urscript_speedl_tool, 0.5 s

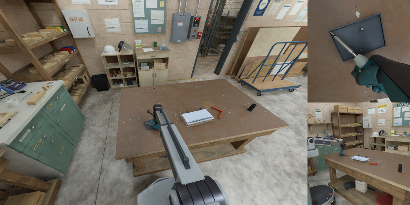R -13 840 527, -39 46 -80, 38 87 32, 0, tips 36 65 102, 19 31 73, 5 28 74, -9 26 68, -20 28 68. Base. Camera 872, 0 67 74, 100 0 0

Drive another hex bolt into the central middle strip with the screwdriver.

speedl(in_tool([0.012, 0.017, 0.008, 0.00, 0.06, -0.11]), a=5)
rq_move(255)
set_thumb([0.000, 0.000, 0.000])
set_index([-0.003, 0.000, 0.000])
set_middle([0.000, 0.000, 0.000])
set_ring([0.002, 0.000, 0.000])
set_little([-0.001, -0.002, 0.002])
set_base([0.000, 0.000, 0.000])
